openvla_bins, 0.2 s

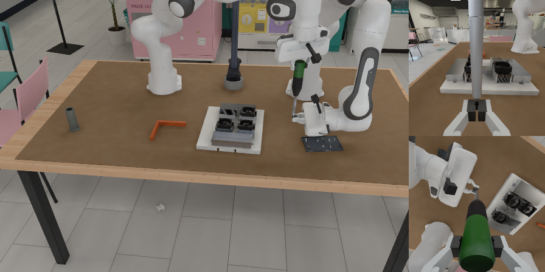R 351 -259 1371, 3 81 58, -95 21 -24, 37. L 367 -73 1506, -99 -5 13, 14 -58 80, 2. Camera 939, -3 -81 -59

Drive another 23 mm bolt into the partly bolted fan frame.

128 129 129 128 128 128 87 128 128 128 128 128 128 16
